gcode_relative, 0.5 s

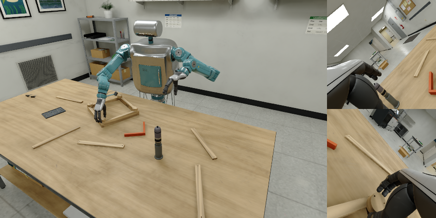R 687 -126 59, 1 0 -100, 100 7 1, 47, tips 15 16 125, 24 78 126, 6 78 126. L 571 321 262, 40 -14 -91, -85 31 -42, 96, tips 15 12 123, 21 -106 124, 4 -106 125. Base. Camera 1605 667 761, -82 -31 -49, -35 94 -2

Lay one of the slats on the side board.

T1 G91 G1 X0.1 Y0.4 Z15.6 A0.0 B0.0 C0.0 S49.1
